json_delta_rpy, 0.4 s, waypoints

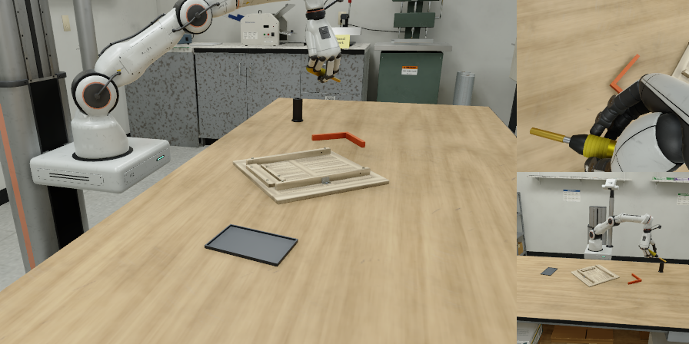R 612 541 970, -26 54 -80, 58 -57 -58, 26, tips 21 43 177, 34 91 178, 9 88 178, -15 62 79, -32 60 72. Base. Camera 859 -1033 1167, -28 90 -34, 96 29 -1

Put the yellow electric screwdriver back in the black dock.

{"arm": {"position": {"x": -17.9, "y": 19.2, "z": 6.1}, "rotation": {"roll": -9.4, "pitch": -9.6, "yaw": 22.2}, "grip": 0.08, "thumb": {"thumb_x": 0.2, "thumb_y": 10.2, "thumb_z": -2.3}, "index": {"index_x": -1.1, "index_y": -5.1, "index_z": -1.5}, "middle": {"middle_x": -0.1, "middle_y": -4.8, "middle_z": -1.9}, "ring": {"ring_x": -0.2, "ring_y": 0.1, "ring_z": -0.4}, "little": {"little_x": 0.2, "little_y": 0.2, "little_z": 0.4}}, "base": {"forward": 0.0, "left": 0.1, "turn_left": 0.0}}
